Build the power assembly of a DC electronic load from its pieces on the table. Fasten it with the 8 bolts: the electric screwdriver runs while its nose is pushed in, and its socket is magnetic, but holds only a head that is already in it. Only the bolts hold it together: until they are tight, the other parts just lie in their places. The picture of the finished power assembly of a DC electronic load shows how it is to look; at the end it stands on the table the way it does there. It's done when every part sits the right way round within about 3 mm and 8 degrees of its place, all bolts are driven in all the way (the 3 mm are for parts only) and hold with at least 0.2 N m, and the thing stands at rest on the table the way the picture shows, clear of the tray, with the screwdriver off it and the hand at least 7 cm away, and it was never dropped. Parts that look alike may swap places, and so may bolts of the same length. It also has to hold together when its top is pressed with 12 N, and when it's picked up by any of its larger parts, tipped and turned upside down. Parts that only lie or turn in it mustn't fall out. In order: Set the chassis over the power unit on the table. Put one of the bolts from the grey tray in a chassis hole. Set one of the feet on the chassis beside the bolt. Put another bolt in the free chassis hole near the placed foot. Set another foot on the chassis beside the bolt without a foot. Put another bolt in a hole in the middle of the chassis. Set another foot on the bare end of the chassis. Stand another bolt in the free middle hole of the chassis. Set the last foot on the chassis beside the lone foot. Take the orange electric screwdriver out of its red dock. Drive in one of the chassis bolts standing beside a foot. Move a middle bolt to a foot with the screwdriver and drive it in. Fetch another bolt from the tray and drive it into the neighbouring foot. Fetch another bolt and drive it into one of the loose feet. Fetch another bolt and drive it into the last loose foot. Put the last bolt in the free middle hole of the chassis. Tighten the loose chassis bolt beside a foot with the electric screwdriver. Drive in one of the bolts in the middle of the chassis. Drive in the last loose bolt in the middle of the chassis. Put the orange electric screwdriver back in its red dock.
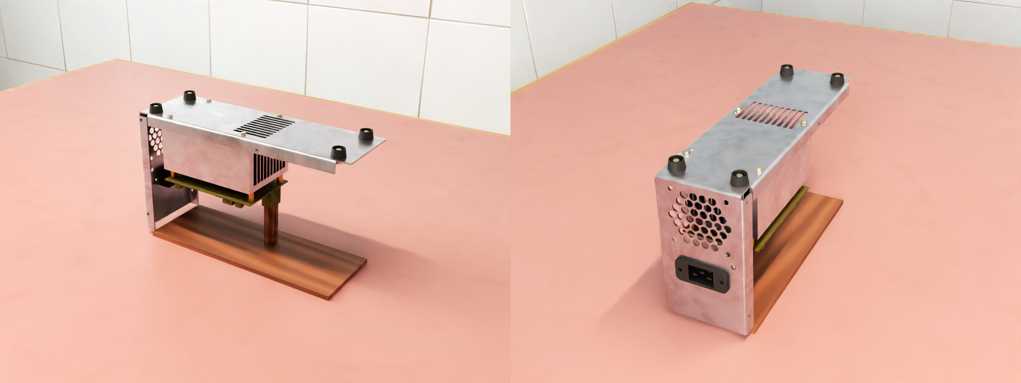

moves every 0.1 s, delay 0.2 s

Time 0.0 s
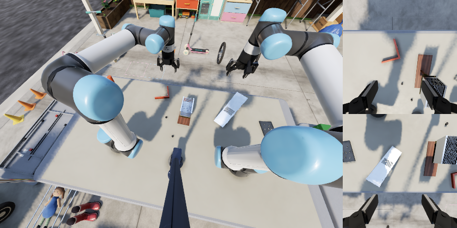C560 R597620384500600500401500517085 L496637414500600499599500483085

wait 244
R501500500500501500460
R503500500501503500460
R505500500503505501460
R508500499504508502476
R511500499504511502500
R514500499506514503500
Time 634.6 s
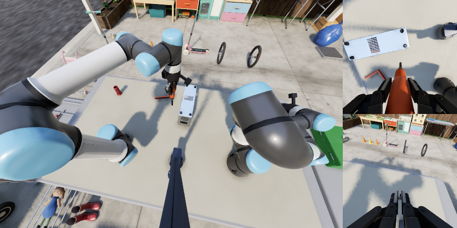C560 R674657364509563577599488499006 L503627361501600500458500409042

R453485524489494495500
R451490521489494495500
R448495519489493495500
R448498517488492495500
R446499517488492495500
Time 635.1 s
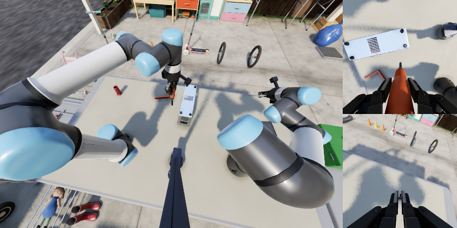C560 R649648376508576564597479513006 L503627361501600500458500409042

R448499517488492496500
R446499516488492496500
R447500514488492496500
R448500514488491497500
R449501515488491498500
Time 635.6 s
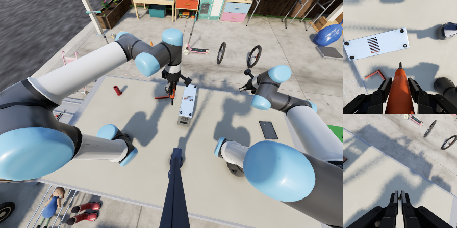C560 R620647385507588546591475532006 L503627361501600500458501409042

R448500516488491498500
R449500516488491498500
R449500516489491499500
R448502515488490500500
R448502511488490500500
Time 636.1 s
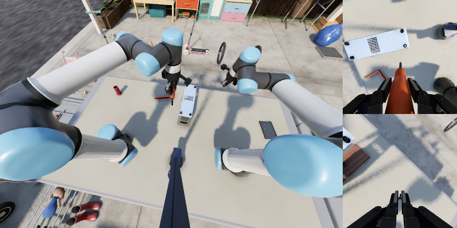C560 R592647393507596526583480552006 L503627361501600500458501409042

R447503505488490500500
R447504496488491501500
R449507487489491502500
R452507476490492502500
R456508469490493502500
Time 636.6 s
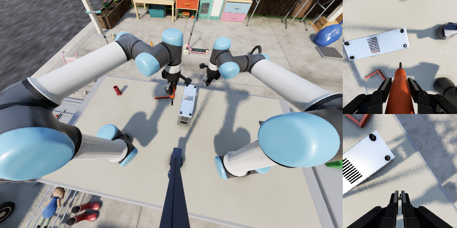C560 R563649395506600506572492569006 L503627361501600500458501409042

R462507470492494502500
R469509474493495502500
R479515481495496502500
R488520488497498501500
R495518494498499501500
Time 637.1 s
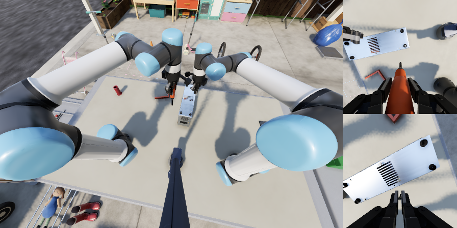C560 R542654380504600491563504577006 L503627361501600500458500409042

R499513498
R501508499
hold
hold
hold
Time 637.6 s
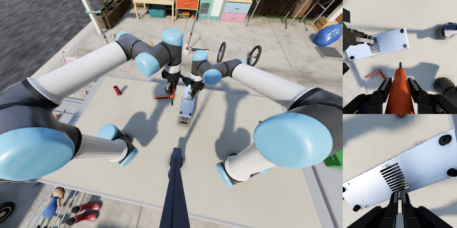C560 R540661378504599489562506578006 L503627361501600500458501409042

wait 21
R501501500
R501502500
R501503499
R501503499
R501503500
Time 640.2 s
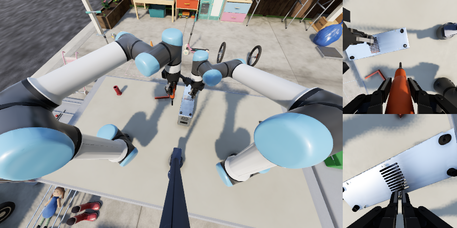C560 R541662378504599489562506578006 L503627361501600500458501409042

R500503501
R500503501
R500500500
hold
hold
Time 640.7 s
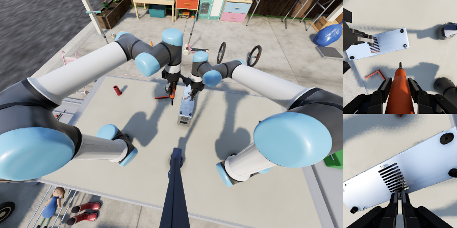C560 R541663378503599489562506578006 L503627361501600500458501409042

hold
hold
hold
hold
hold
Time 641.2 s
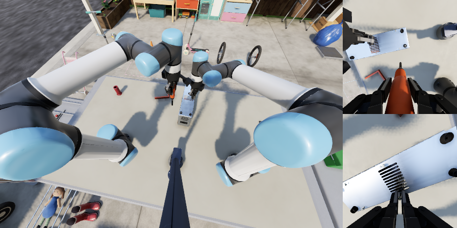C560 R541662378504599489562506578006 L503627361501600500458501409042

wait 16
R500501500
R500502500
hold
hold
R500501499
hold
R501501498
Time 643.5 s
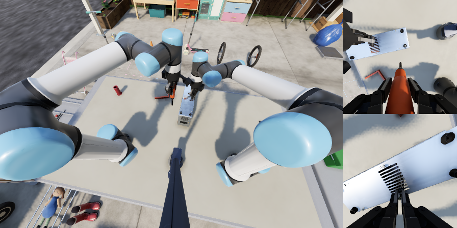C560 R541663378503599489562506578006 L503627361501600500458501409042

hold
R502501499
R502501500
hold
R501501501
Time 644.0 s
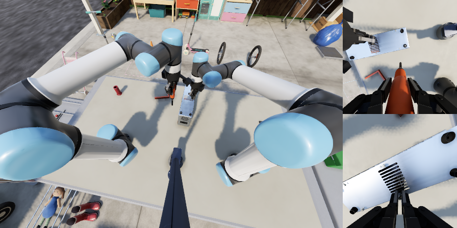C560 R541663378503599490562506578007 L503627361501600500458501409042

hold
R500501501
R499501501
hold
R499500500
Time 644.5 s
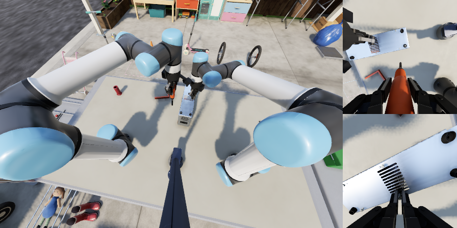C560 R541664378503599489562507578007 L503627361501600500458501409042

R500500499
R500501499
hold
hold
hold
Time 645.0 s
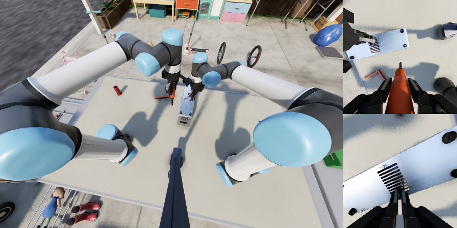C560 R541664378504599489562506578007 L503627361501600500458501409042

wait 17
R501500500500500500508
hold
hold
hold
hold
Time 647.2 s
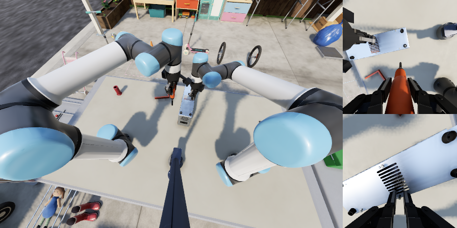C560 R541664378503599490562506578015 L503627361501600500458501409042

hold
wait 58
R500495500 L505499502
R500488500500500500508 L511498504
R506484497500498501500 L518497508
R516487493499496501500 L524497510
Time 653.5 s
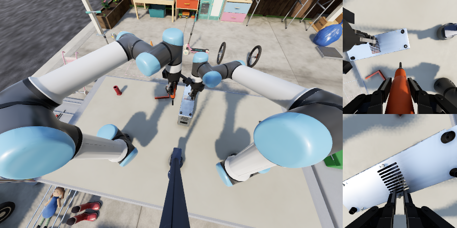C560 R541662378504599490562506578015 L505627361501600500458501409042

R529495490498493503500 L531496513
R540505486498490504500 L538495515
R546511483498488504500 L543495518
R548512483498487504500 L546494519
R550512484498487505500 L543495518
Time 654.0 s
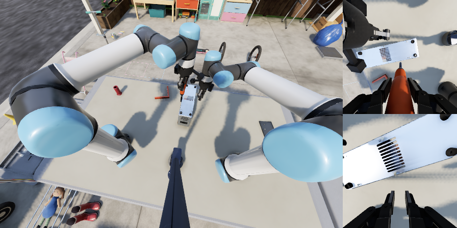C560 R555660373500599488551511585023 L521625368501600500458500409042

R551512484498487505500 L539497515
R551512482498487505500 L530503511
R552512481499487504500 L520510508
R551511482499487504500 L510513504
R551510482499486505500 L503513501
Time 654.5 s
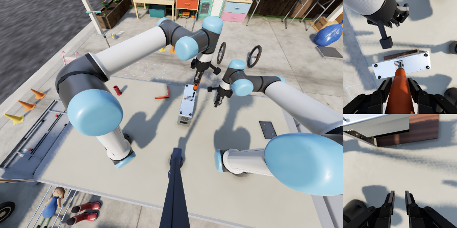C560 R583666363493598484528518594023 L541624376501600500458500409042

R551510482499486505500 L500507500
R550512481499487504500
R550512482499487504500
R550511482499487505500
R551511483499487505500
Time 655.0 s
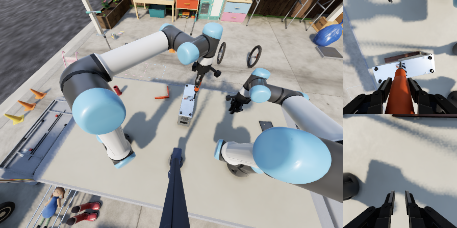C560 R610673354487597480502520598023 L543629377501600500458501409042

R551512484500487505500
R550513483500487505500
R550513482500487505500
R550511483500487505500
R550511483500487505500
